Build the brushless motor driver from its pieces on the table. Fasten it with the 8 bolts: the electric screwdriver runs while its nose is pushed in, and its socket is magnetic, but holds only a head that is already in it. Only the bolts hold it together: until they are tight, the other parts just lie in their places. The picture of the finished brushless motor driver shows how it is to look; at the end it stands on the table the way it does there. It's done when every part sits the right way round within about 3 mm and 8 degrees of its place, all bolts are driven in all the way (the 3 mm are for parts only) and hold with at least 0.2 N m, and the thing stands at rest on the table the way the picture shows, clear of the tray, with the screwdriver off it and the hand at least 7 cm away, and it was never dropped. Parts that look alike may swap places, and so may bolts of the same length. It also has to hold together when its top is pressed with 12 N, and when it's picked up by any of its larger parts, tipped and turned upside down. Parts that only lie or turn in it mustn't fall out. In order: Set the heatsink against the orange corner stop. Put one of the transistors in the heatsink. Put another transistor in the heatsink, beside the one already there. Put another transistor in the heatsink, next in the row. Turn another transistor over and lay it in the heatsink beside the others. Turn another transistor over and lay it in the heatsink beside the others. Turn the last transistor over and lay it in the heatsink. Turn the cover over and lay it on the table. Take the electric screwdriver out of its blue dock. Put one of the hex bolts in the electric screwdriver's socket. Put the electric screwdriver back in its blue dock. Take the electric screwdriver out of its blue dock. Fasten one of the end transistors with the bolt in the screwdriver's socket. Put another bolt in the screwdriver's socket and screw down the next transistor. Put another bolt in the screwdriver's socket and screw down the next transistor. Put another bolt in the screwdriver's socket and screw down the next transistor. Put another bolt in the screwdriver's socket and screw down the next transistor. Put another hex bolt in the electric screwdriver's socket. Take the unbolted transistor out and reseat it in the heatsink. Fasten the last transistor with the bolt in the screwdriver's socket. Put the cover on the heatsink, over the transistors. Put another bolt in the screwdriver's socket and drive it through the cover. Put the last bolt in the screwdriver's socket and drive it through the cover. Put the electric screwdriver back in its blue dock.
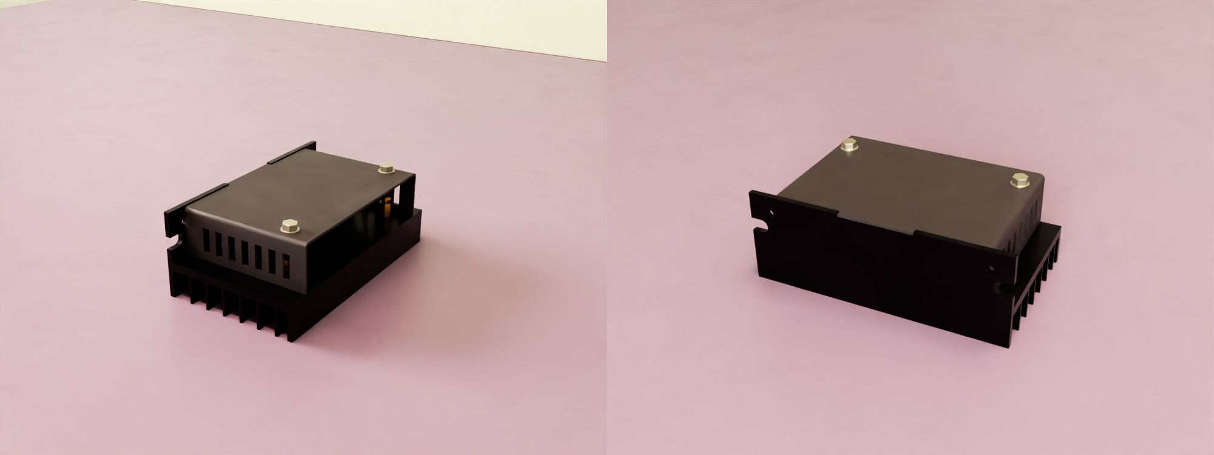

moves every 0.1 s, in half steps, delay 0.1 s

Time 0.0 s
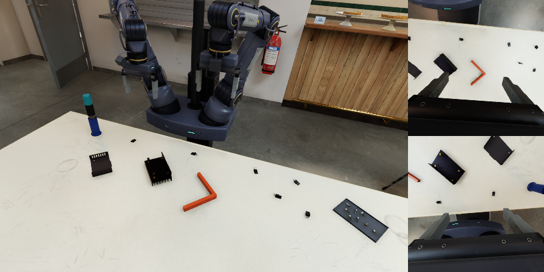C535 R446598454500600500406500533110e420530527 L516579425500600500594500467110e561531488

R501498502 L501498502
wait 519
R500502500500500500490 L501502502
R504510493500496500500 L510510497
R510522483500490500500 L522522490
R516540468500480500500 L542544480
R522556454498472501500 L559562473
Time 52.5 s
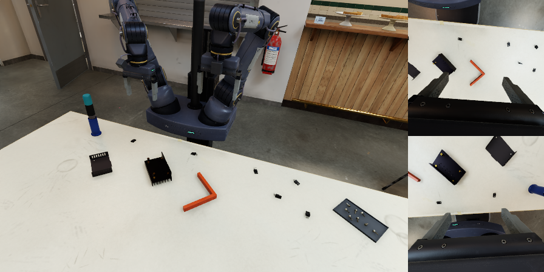C535 R447599453500600500405500531102e420530524 L517580424500600500594500467110e562531488

R526570445498466501500 L566574469
R527572442500466500500 L562570468
R529574442499466498500 L549556474
R527572442498466499500 L532538483
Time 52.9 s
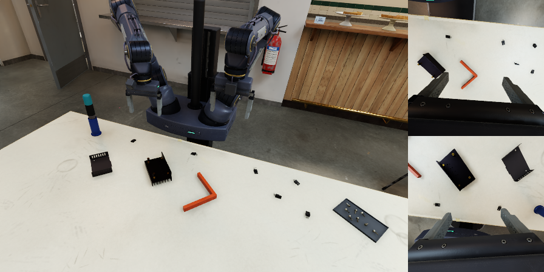C535 R452614441500600501400500508100e423533510 L531595417500600500594500467110e563531488

R525572443498464501500 L515518494
R527572442498464501500
R527570442498466499500
R526568445498466499500
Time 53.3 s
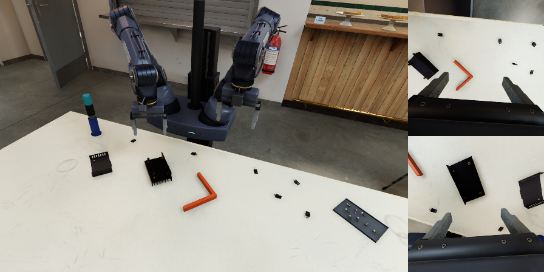C535 R457627430500600501401500486100e427540493 L535601414500600500594500467110e562531487

R524568452498470501500
R523562462498474501500
R515544479500484500500
R506526492
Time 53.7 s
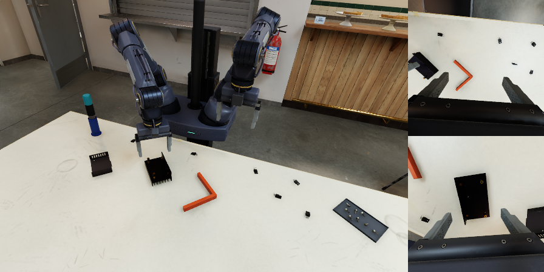C535 R463643418500600500408500462100e430549480 L535601414500600500594500467110e562531487

R501510498
hold
hold
hold
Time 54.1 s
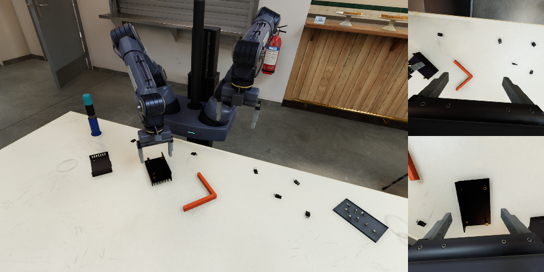C535 R464647417500600500409500459100e431551477 L535601414500600500594500467110e562531487

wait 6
R499504502
R499510502
R499524502498498501500
R501538504
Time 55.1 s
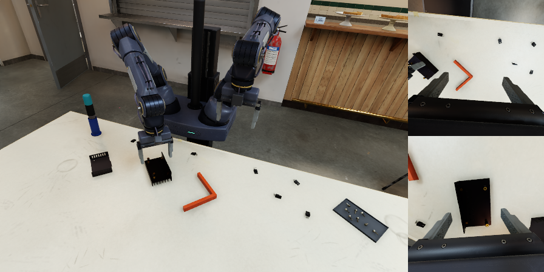C535 R464648417500600500409500459100e431551477 L535601414500600500594500467110e562531487

R499550504
R499554502
R499546502
R499530502
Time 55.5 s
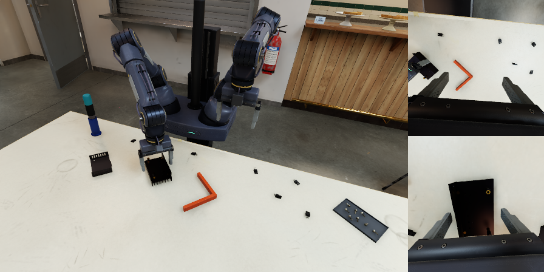C535 R464659417500600500409500459100e432555474 L535601414500600500594500467110e562531487

R498514501
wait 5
R499500502
R499500502500500500460
R499500502500500500460
R501498502500500500460
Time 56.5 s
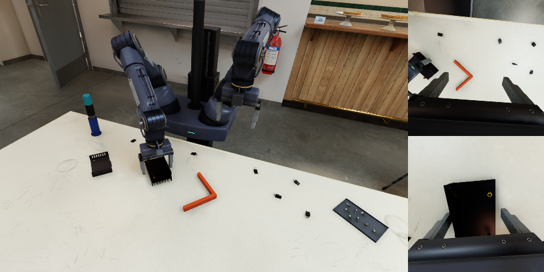C535 R464662417500600500409500459100e432557472 L535601414500600500594500467110e562531487

hold
R501498502500500500460
R499498502500500500460
R499496502500500500490
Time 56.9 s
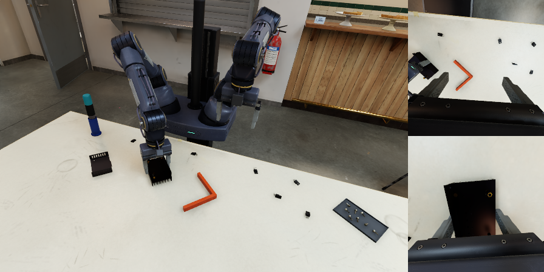C535 R464662417500600500409500459077e432557472 L535601414500600500594500467110e562531487

R501488502500500500490
R500474500500500500490
R502456499
R502446501
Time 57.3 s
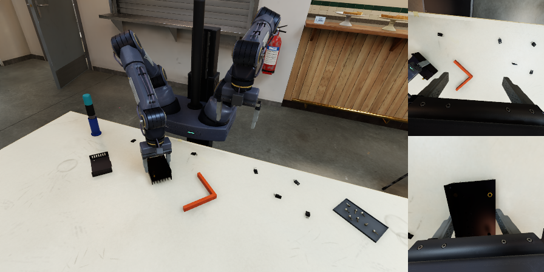C535 R464659417500600500409500459077e432556473 L535601414500600500594500467110e562531487

R501452504
R499468504
R499484502
hold
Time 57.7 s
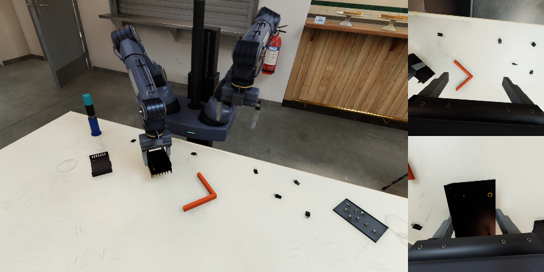C535 R464651417500600500409500458077e432552476 L535601414500600500594500467110e562531487

hold
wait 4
R501496502499494498500 L504498501
R504496501499486498500 L512498497
R508494500500472500500 L526498490
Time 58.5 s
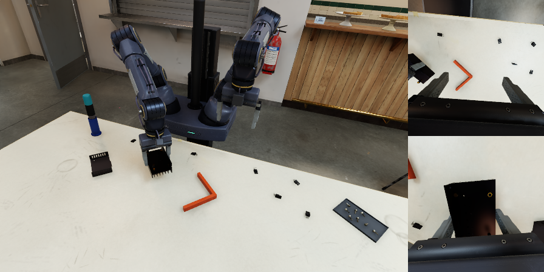C535 R464651417500600500410500456077e431552476 L536601414500600500594500467110e562531487

R513494501500454500500 L544500486
R516496500500442500500 L555500482
R516498500500436500500 L559498481
R519498501500434500500 L550498486
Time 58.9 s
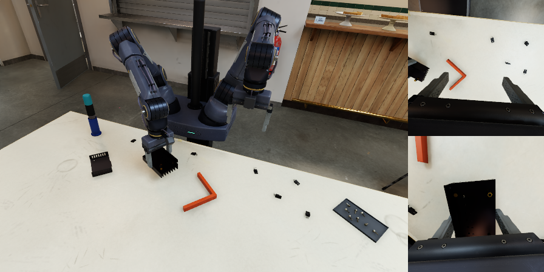C535 R467651416500600500430500428077e431554475 L545601410500600500594500467110e563531486

R519496501499432498500 L537498490
R519496501499432498500 L522498496
R518498499500434500500
R520496498500432500500
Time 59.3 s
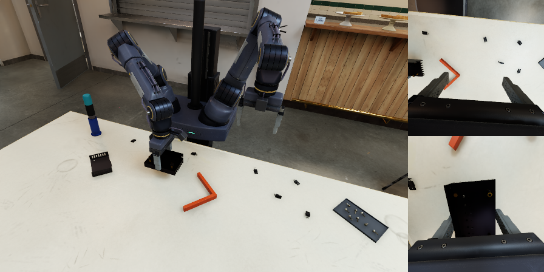C535 R471651416501600500472500404077e429557473 L552601408500600500594500467110e563532485

R520496498500432500500 L499498502
R519496501500432500500
R518496499499434498500e492522486
R518498499499434498500
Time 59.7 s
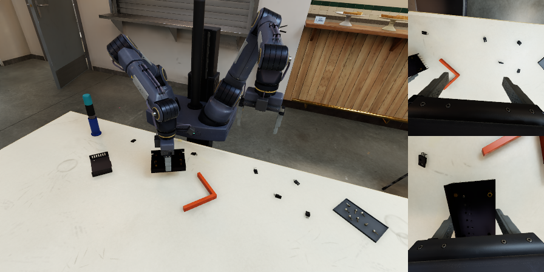C535 R476650416500600501522500402077e429560470 L552601408500600500594500467110e563532485

R518500499500434500500
R520498498500432500500
R520496498500432500500
R516500500499438498500
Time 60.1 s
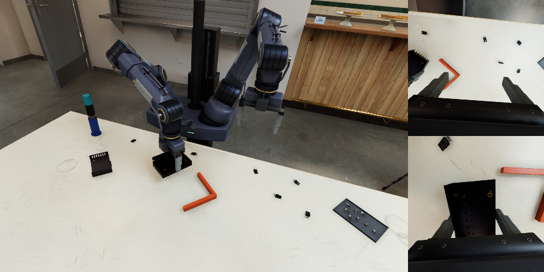C535 R480651415500600501565501424077e429564467 L552601408500600500594500467110e563532485

R513510501499446498500
R508522500500460500500
R502534501
R501536504
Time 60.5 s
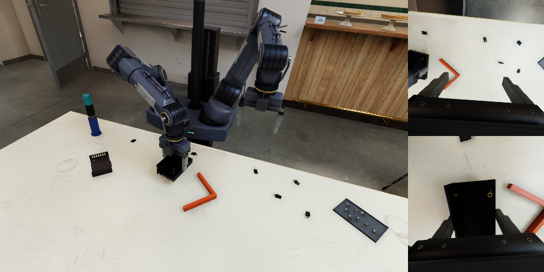C535 R483654414500600501587500451077e429568465 L552601408500600500594500467110e563532485

R497528503
R499514502
hold
hold
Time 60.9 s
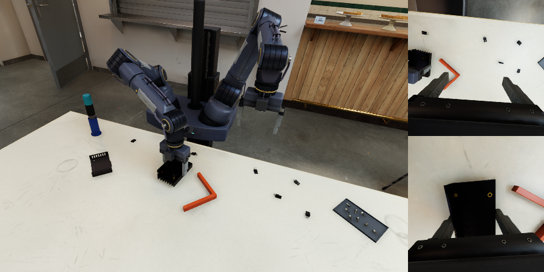C535 R483660414500600501587500451077e429571463 L552601408500600500594500467110e563532485

hold
R499498502500498500500
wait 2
R501496502
hold
R501500502
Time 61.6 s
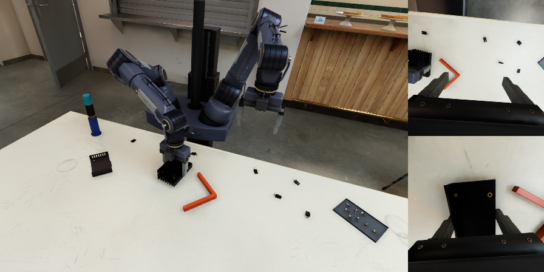C535 R483660414500600501587500451077e429571463 L552601408500600500594500467110e563532485

R501504502
R499506502
R499506502
R499506502
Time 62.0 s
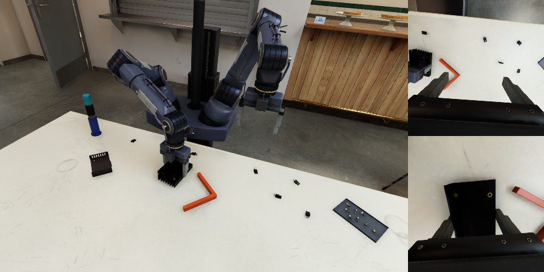C535 R483661414500600501587500451077e430571463 L552601408500600500594500467110e563532485

R501506502498500501500
R501504502
R499496502500500500500
hold
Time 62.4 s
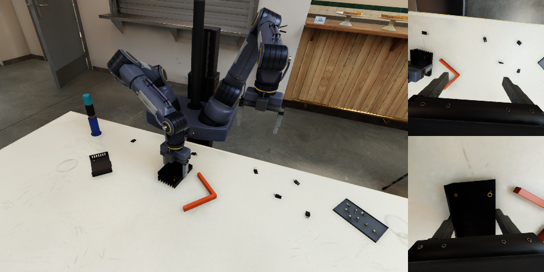C535 R483662414500600500587500451077e430572463 L552601408500600500594500467110e563532485

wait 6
R499496502500500500523
R499498502
hold
hold
hold
